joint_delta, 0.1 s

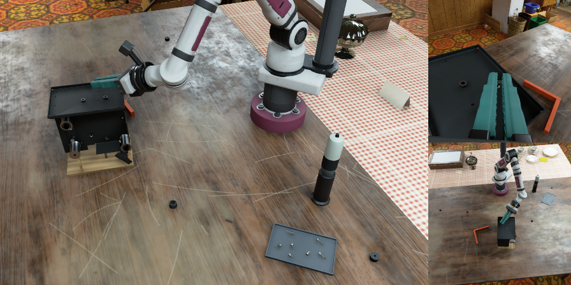R joints 25 35 111 -117 69 -56, 342 -385 215, -1 -93 -36, -100 0 2, 6. Camera 1024 250 795, -68 -31 -66, -42 91 1

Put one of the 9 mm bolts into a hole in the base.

R496504498501503502494
